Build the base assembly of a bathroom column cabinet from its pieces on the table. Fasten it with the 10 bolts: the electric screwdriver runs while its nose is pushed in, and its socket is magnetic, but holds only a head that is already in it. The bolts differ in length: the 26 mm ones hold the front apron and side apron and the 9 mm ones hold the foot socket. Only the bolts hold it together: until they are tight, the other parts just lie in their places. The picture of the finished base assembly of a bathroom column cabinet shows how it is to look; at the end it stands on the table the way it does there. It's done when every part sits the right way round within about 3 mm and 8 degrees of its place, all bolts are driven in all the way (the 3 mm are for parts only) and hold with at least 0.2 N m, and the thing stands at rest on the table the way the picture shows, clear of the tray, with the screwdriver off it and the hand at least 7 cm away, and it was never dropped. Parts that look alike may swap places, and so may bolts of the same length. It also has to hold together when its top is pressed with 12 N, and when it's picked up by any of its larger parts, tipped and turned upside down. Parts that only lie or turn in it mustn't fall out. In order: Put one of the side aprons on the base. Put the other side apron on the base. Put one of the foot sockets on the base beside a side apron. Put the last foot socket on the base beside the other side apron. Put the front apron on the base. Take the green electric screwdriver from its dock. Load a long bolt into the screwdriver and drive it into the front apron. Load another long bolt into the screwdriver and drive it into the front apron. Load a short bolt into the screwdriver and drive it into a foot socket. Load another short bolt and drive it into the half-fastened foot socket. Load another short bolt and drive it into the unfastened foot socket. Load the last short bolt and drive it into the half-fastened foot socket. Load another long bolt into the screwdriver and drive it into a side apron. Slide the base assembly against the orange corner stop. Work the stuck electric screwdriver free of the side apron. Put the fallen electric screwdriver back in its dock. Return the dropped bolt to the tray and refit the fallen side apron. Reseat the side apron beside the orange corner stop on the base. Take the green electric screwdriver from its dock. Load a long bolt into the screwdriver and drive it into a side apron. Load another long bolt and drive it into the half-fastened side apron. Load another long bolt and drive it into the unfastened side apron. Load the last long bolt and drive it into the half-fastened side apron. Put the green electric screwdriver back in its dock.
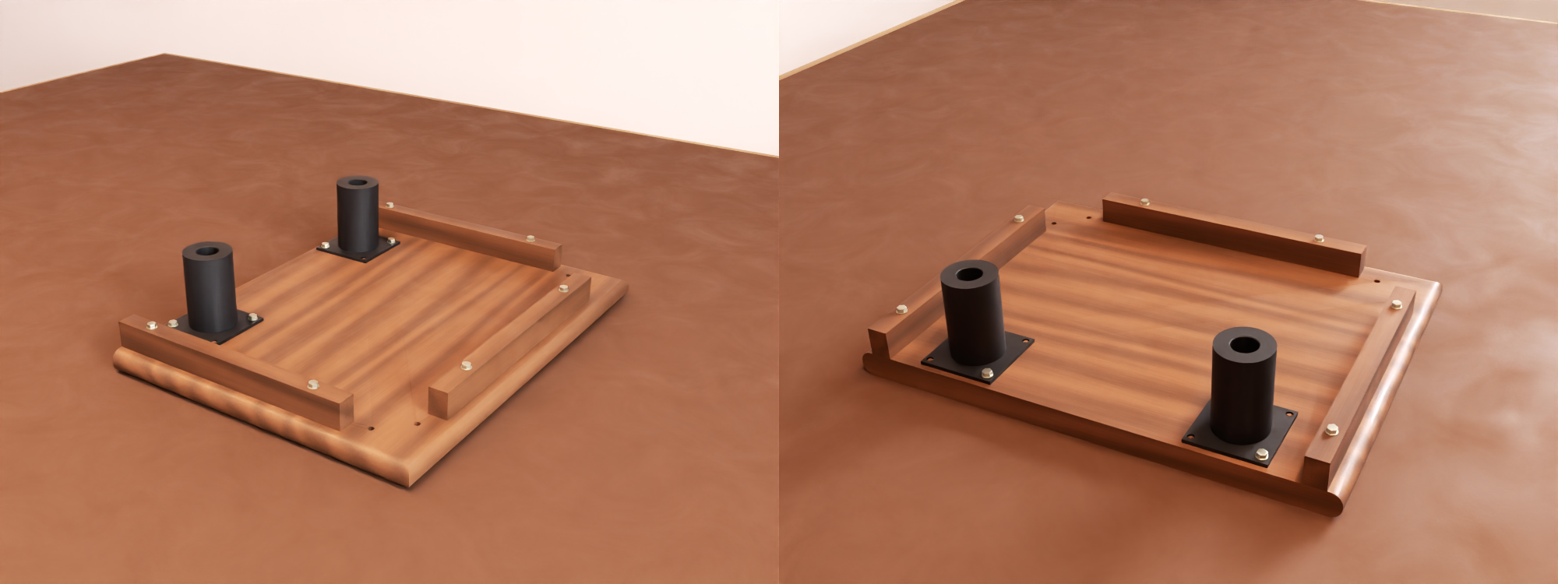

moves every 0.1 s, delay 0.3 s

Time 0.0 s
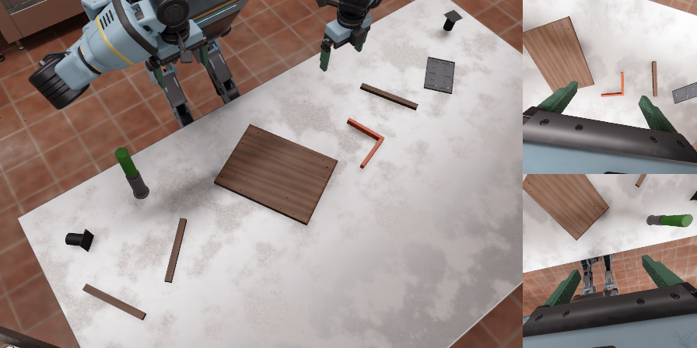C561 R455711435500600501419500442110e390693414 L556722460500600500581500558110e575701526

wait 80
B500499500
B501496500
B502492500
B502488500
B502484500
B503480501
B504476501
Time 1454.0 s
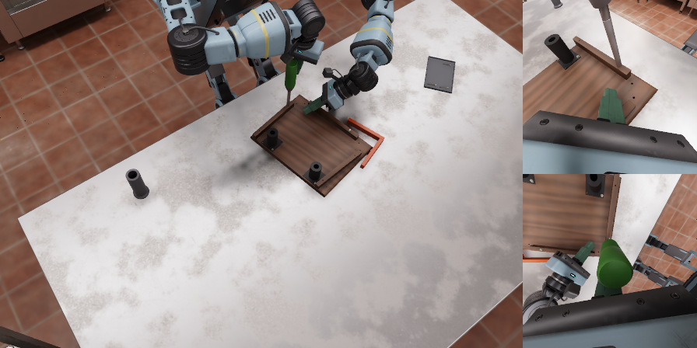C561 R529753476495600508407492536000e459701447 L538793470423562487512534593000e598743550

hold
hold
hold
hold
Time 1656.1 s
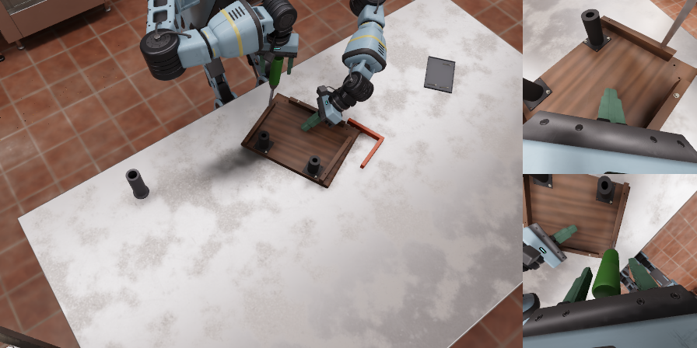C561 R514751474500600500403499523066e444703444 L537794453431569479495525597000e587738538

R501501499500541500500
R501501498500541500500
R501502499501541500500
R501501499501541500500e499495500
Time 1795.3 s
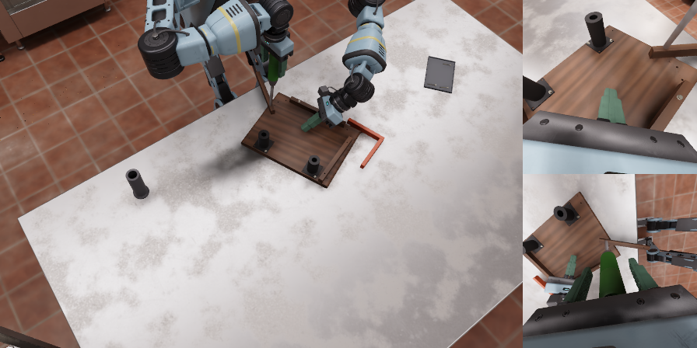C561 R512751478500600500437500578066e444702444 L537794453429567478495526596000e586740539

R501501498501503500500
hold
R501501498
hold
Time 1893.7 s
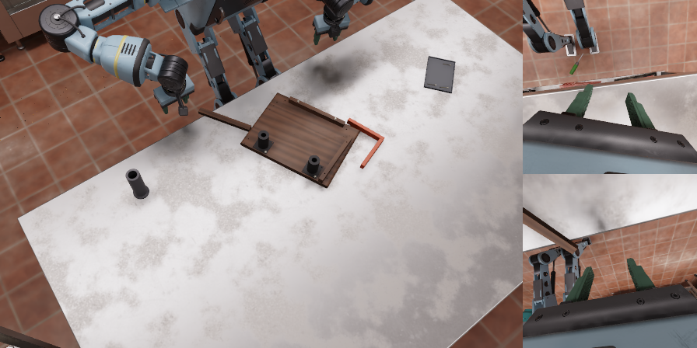C561 R435783466485596522418501442060e371711475 L560787543496597523596498528060e619714579

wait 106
B498500500
B491500500
B480500500
B468500499
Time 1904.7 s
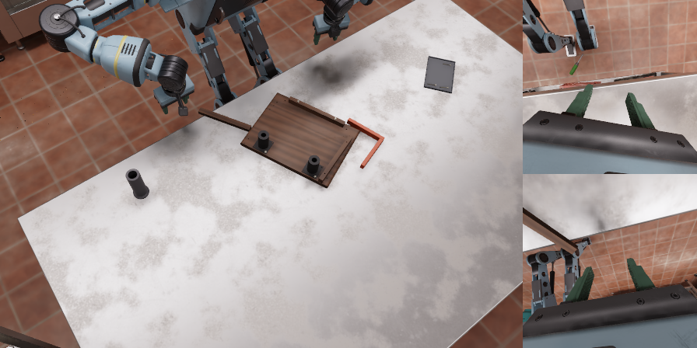C561 R435783466485596522418501442060e371712475 L560787543496597523596498528060e619714579

B458501499
B450501499
B443501499
B438500499
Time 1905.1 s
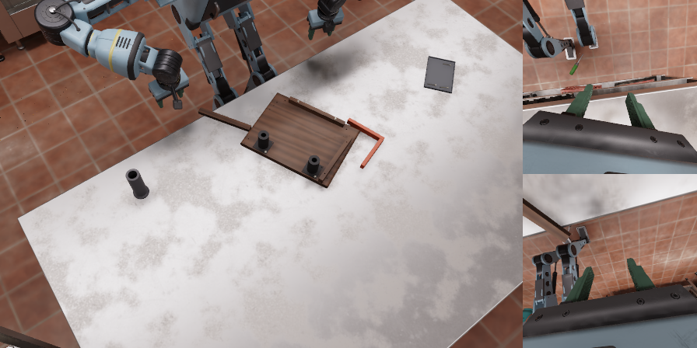C561 R427783477485596523418501442060e363712486 L552787554496597523596498528060e611714589

B436500499
B435501499
B437501498
B440501498
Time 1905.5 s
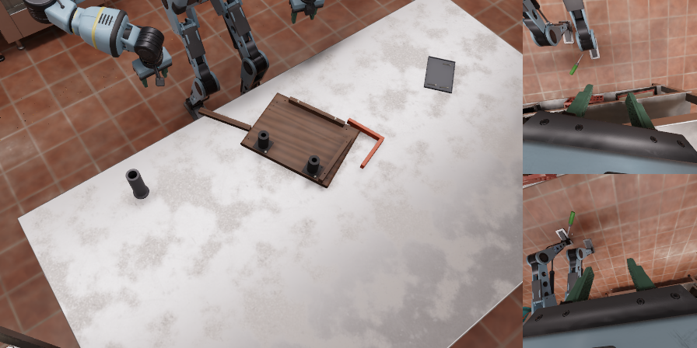C561 R411783499485596522418501442060e347712508 L536787576496597523596498527060e596714610

B446500499
B453500500
B461500499
B470501499
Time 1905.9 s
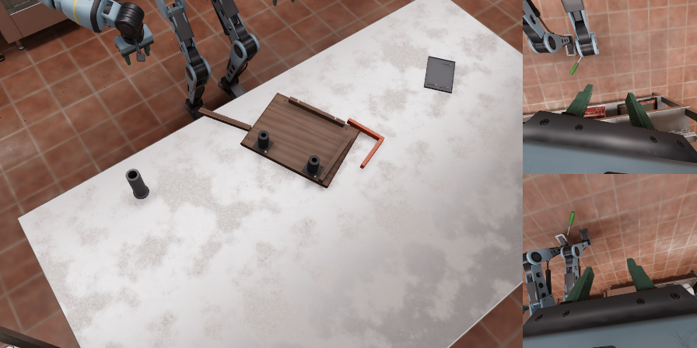C561 R395783521485596522418501443060e331712531 L521787597496597523596498527060e580714632

B481501500
B492500500
hold
hold
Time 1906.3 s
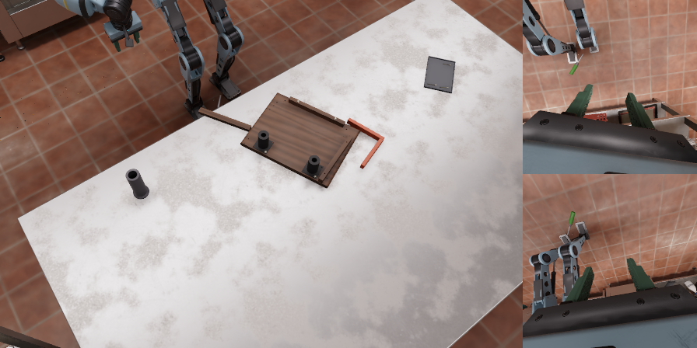C561 R387783533485596522418501443060e323712542 L512787609496597523596498527060e573714643

hold
hold
hold
hold
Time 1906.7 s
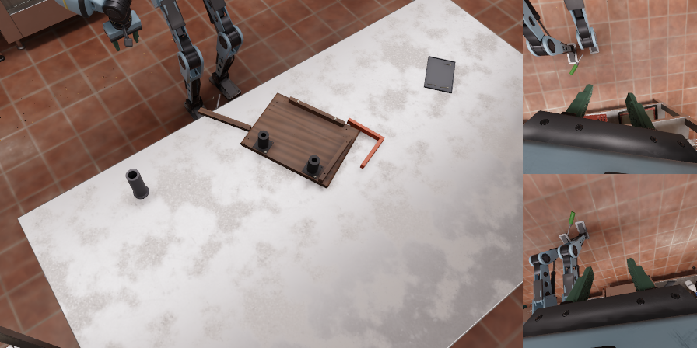C561 R387783532485596522418501443060e323712542 L513787608496597523596498527060e572714643

hold
hold
hold
hold
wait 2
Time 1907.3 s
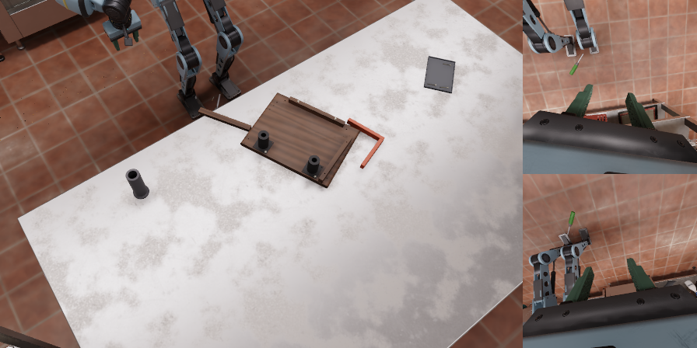C561 R387783533485596522418501443060e323712542 L513787609496597523596498527060e572714643

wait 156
R500502500 L500502500e500506501
R500506500 L500506500e501515502
R500510501 L500510501e501522503
R500513501e501510499 L499514501e502526502
R500517500e501513499 L500517500500500500500e502529501
R499521500501500500500e501518499 L500521500e502533501
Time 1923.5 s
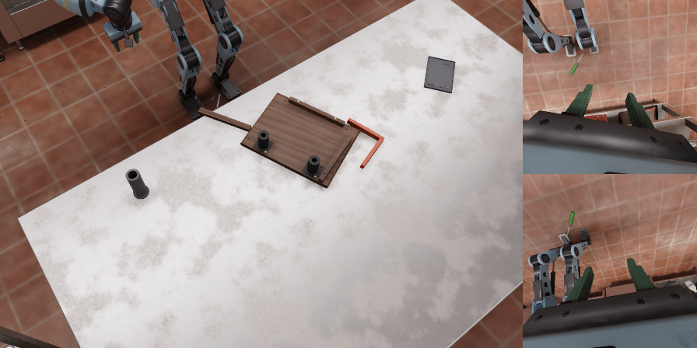C561 R387786533485596523418501443060e323714542 L512790609496597523596498527060e573720644

R500523499e501520499 L500523500e501535501
R500526499e501522498 L500526500e501537501
R500529500e501524498 L500529500500500500500e502540500
R500532500e502526498 L500532500e502543500
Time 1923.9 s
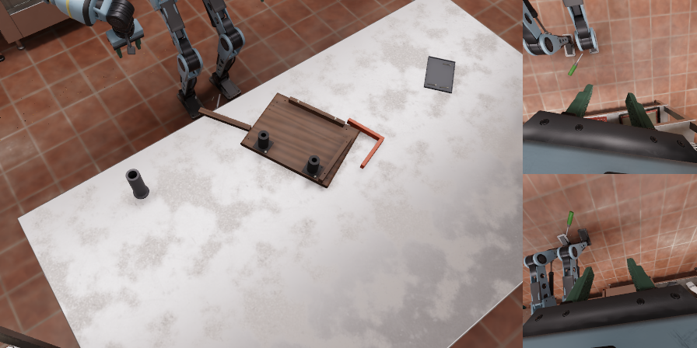C561 R387795533485596523418501443060e324721542 L512799609496597524596498527060e573735645

R500534500e502527497 L500534499e503545498
R501535500e502528497 L501536500e505547497
R500536500e503529497 L500537500e507550495
R500537500e503529497 L500537500e509552492
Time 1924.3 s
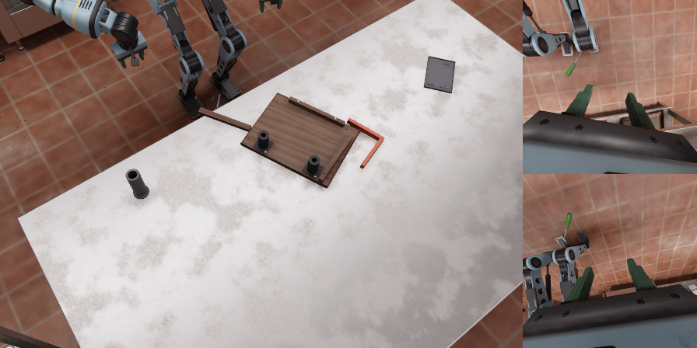C561 R387809533485596523418501443060e324732541 L512813609496597524596498527060e573753646

R500538500500500500500e504529496 L500538500e512555489
R500538499e504527496 L501538500e516558487
R500536500e504525497 L501536501e520560483
R500535501e505524498 L501535501e523562480
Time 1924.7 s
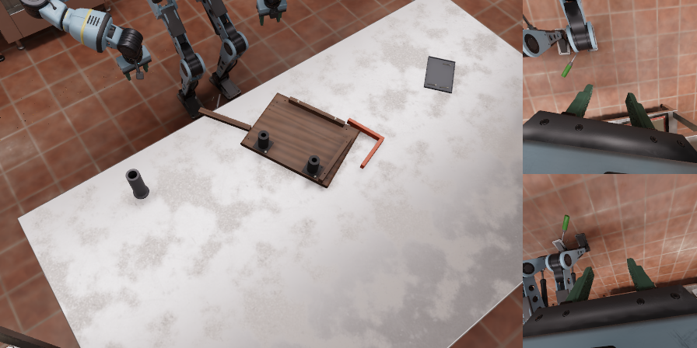C561 R387826533485596523418501443060e326745539 L512830609496597524596497527060e571772647

R500533500e506521499 L502533501e526565476
R500531499e508514499 L502531501e530566473
R500529499e513505497 L502528501e532566470
R501528499500500500500e515505495 L502527501499499502500e534565468
